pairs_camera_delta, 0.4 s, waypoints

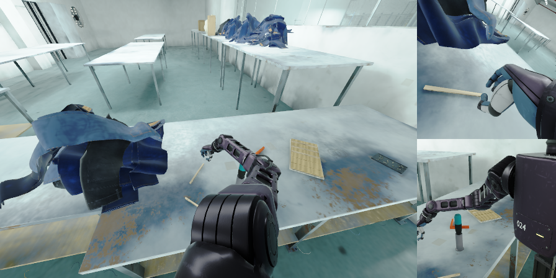R -19 115 831, -17 85 51, -64 -48 59, 8, tips 14 25 90, 14 55 92, 5 36 62, -8 34 56, -18 33 50. Base. Head -70 39. Camera 710, 0 -78 -63

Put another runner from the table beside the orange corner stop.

position x=-50 y=+57 z=+0 rotation rx=+0.0 ry=-15.4 rz=-12.5 grip=+1 thumb thumb_x=+0 thumb_y=+0 thumb_z=+0 index index_x=+0 index_y=+0 index_z=+0 middle middle_x=+0 middle_y=+0 middle_z=+0 ring ring_x=+0 ring_y=+0 ring_z=+0 little little_x=+0 little_y=+0 little_z=-1 | base forward=+0 left=+0 turn_left=+0.0 | head pan=+0.1 tilt=+0.0
